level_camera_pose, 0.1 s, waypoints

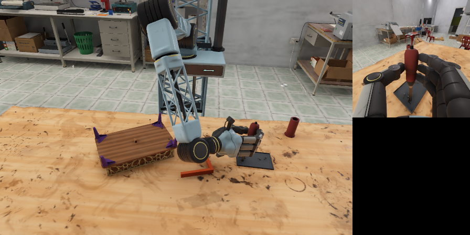R 296 561 720, 84 16 52, 52 3 -85, 29, tips 0 -27 175, 30 25 177, 0 26 177, -30 24 178. Camera 702, 1 56 83, 100 -2 0
R574640430584516552552503415029t500500500i500500500m500500500r500500500

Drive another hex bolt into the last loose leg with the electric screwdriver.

R574640430584516552552504415015t500519493i500488497m500489496r500489496
